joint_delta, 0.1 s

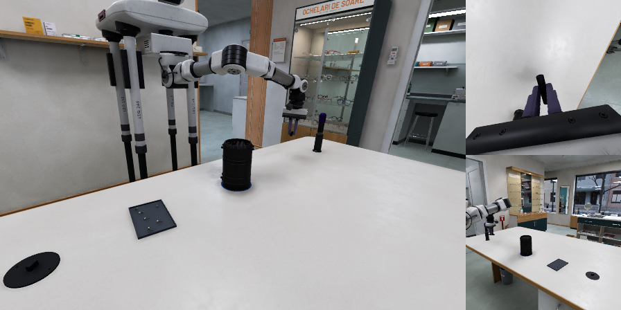R joints -7 103 -108 82 -74 75 148, 649 417 127, -2 -1 -100, -89 -46 2, 13. Torso joints 651. Base. Camera 1261 -509 377, -71 62 -34, 65 76 3

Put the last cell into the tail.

R570522517531518520433497
